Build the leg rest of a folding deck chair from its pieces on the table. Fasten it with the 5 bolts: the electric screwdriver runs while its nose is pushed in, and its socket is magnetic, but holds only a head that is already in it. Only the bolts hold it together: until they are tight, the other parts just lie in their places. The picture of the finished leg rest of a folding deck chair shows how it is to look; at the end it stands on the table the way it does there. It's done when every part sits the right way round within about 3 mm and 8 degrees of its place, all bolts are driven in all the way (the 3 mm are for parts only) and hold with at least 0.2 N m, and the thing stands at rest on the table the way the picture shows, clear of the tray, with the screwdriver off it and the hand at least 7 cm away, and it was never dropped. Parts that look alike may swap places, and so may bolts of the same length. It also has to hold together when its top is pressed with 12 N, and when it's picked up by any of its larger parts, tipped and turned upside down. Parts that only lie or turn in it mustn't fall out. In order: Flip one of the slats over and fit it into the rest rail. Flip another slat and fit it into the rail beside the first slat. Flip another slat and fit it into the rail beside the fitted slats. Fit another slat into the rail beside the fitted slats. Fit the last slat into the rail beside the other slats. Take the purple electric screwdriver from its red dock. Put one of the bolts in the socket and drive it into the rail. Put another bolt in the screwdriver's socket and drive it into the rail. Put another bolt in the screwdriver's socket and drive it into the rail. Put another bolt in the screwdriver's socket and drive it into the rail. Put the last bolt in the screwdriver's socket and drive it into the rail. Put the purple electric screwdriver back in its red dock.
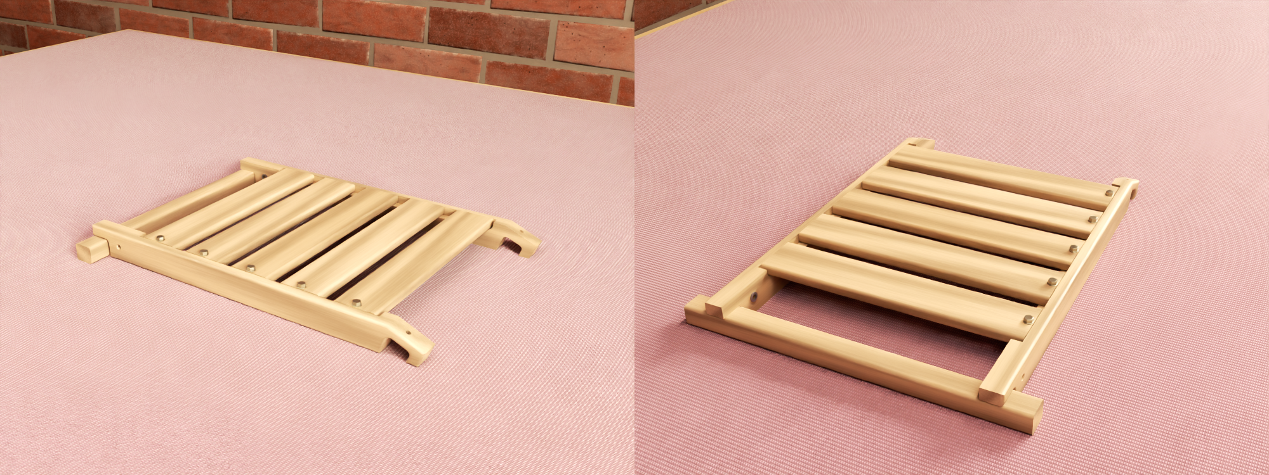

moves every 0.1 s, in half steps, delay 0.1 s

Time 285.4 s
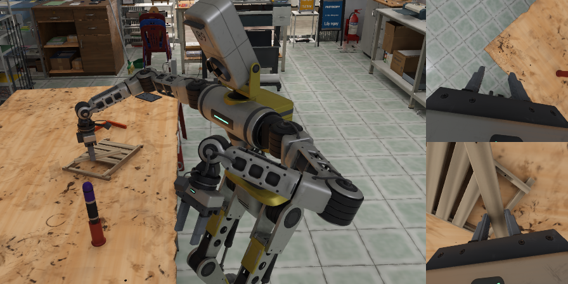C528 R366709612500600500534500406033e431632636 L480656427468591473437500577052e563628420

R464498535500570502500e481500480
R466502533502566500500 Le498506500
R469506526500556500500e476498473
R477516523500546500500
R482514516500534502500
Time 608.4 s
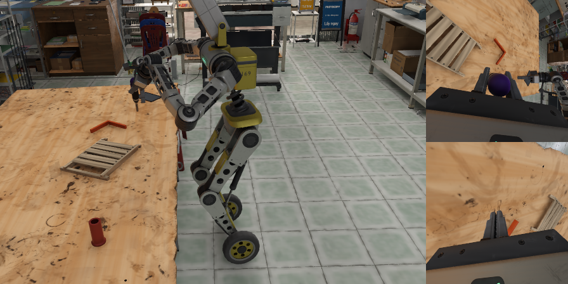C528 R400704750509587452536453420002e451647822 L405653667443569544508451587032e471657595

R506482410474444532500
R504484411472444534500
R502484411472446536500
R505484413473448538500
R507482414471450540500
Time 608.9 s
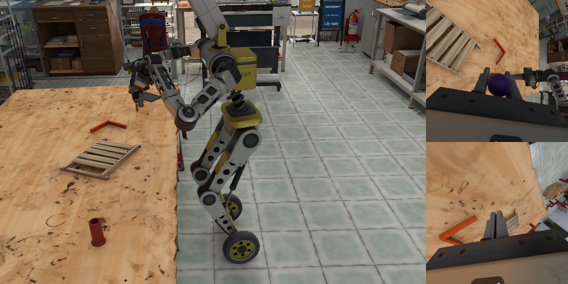C528 R401699723512576436586460469002e441653813 L405653667443569544508451587032e471657596

R507482414471452542500
R503482415473456542500
R506486421477462537500
R508490426480468531500
R509492434485478522500e477514463
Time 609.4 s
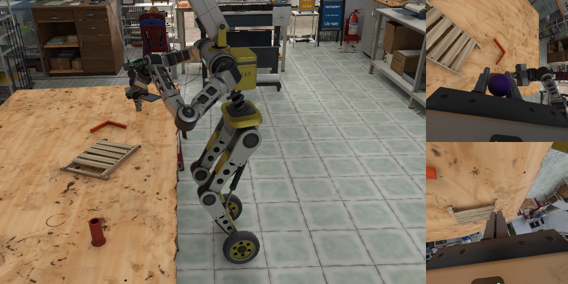C528 R403695703514565426599489509002e436660804 L405653667443569544508451587032e471657596

R509496442490486515500
R504498457495492509500
R504500469
R503500479498500500500
R502502488
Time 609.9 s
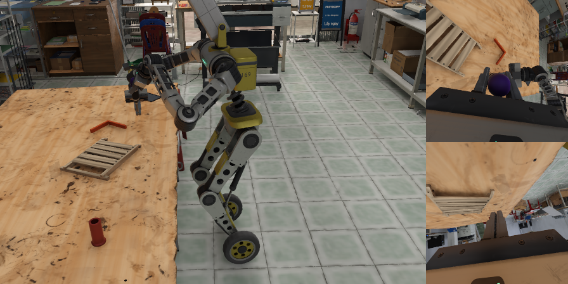C528 R404695690516562423598500520002e431663795 L405653667443569544508451587032e470658596

hold
R502500498
hold
hold
R500500502
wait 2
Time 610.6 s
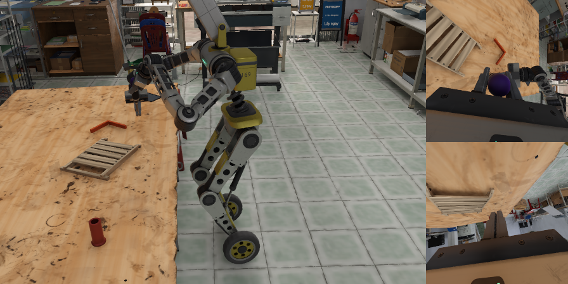C528 R405695689515562423598500519002e431663794 L405653667443569544508451587032e470658596

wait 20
R500496498
R498492498
R497488496
R497486494
R497486496
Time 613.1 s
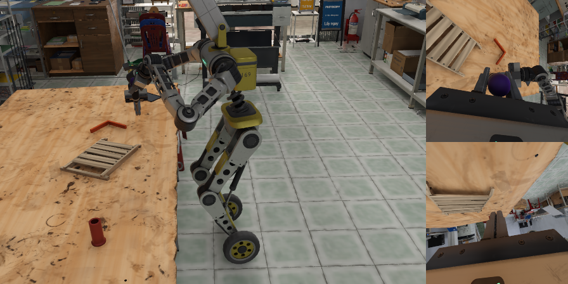C528 R404694689516562423598500519002e431663794 L405653667443569544508451587032e470658596

R499488496
R501490496
R501490494
R501486492
R503484492
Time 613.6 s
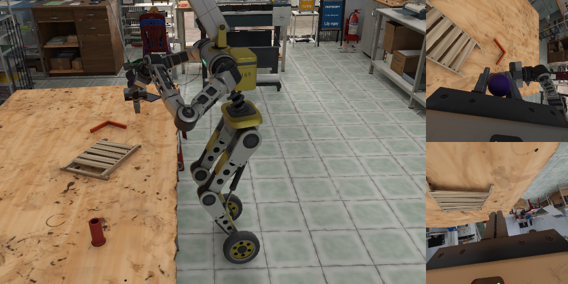C528 R404691688515562423598500519002e430662793 L405652666443569544508451587032e470657596

R503484494
R503486494
R503488494
hold
R501494496
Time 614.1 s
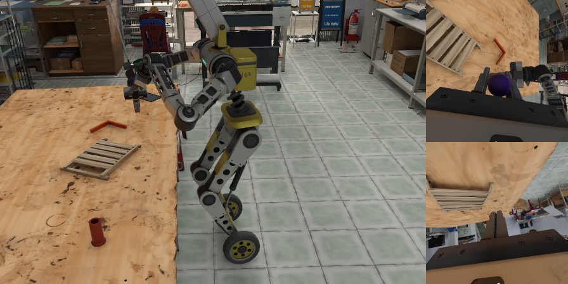C528 R404689687515563424598500519002e429661793 L405652666443569544508451587032e470657595

R502498498498498500500
R502500500
R502502500
hold
hold
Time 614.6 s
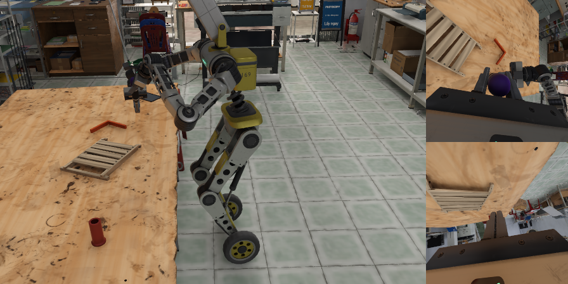C528 R404690687515563424598500520001e429661793 L405652666443569544508451587032e470657595

hold
hold
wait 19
R502498498498500500515
hold
hold
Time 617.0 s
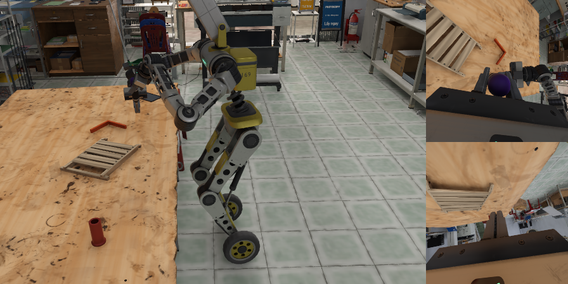C528 R404690687515562423598500520016e429661793 L405653666443569544508451587032e470657596

hold
R500500502
R499498506
R496496515
R493490525503498506500
R493484537506494511500 L500498498
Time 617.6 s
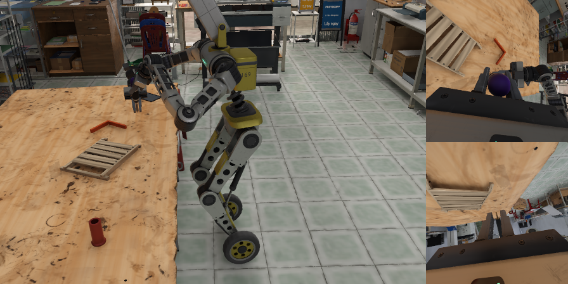C528 R404689688515562423598500520016e430661794 L405653667443569544508451587032e470658596

R492478549509490521500 L497500490498498498500
R494476561512484529500 L491504479496496497500
R491470570517478540500 L485506464492494497500
R490468576522472547500 L479508448489492495500
R490466578527468551500 L473510433485490492500
